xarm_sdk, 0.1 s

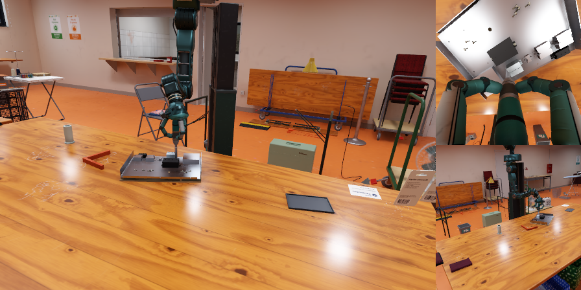R 150 363 119, 3 0 -100, 36 -93 1, 24, tips 0 -20 136, 19 11 136, -17 10 136. Base. Camera 199 1485 494, -19 -92 -34, -98 19 5
arm.set_servo_cartesian([150.0, 362.6, 119.1, 179.6, -1.4, 21.0])
arm.set_gripper_position(138)
arm.move_thumb(0.0, -20.3, 135.6)
arm.move_index(18.5, 10.7, 135.6)
arm.move_middle(-16.8, 9.7, 135.7)
base.move(0.0, 0.0, 0.0)

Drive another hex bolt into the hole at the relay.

arm.set_servo_cartesian([150.0, 362.6, 118.8, 179.6, -1.4, 21.0])
arm.set_gripper_position(52)
arm.move_thumb(0.0, -5.3, 125.6)
arm.move_index(4.5, -6.3, 121.5)
arm.move_middle(-5.7, -6.4, 124.0)
base.move(-0.1, 0.0, 0.0)
